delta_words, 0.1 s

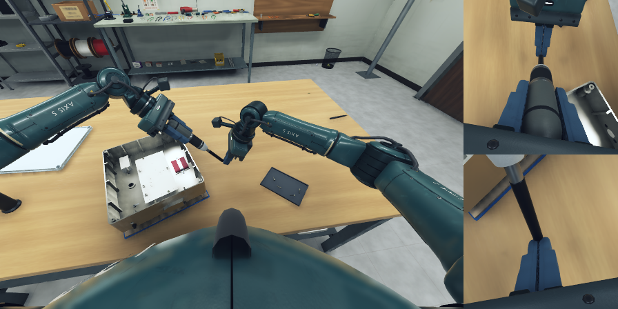R -17 457 383, -37 93 0, -1 0 100, 1. L -139 338 383, 65 76 0, -10 9 -99, 29. Base. Head 0 48. Camera 531, 0 74 67, 100 0 0

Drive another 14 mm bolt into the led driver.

R up 1 tipaway 0 close 1 L up 1 near 1 tipnear 11 ccw 13 tipright 1 close 14 B500500500
